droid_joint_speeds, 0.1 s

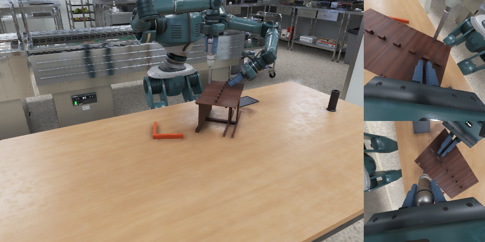R joints 109 16 -88 105 -70 92 -14, 354 8 326, 0 1 -100, 97 25 0, 34. L joints 82 42 -98 87 -43 69 -91, 425 88 171, -38 -67 -64, -87 50 0, 9. Torso joints 400. Base. Camera 1476 -726 621, -79 41 -45, 46 89 0

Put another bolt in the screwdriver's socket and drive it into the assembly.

[0.00, 0.00, 0.00, 0.00, 0.00, 0.00, 0.00, 1.00, 0.00, 0.00, 0.00, 0.00, 0.00, 0.00, 0.00, 0.91, 0.000, 0.000, 0.000, 0.00]
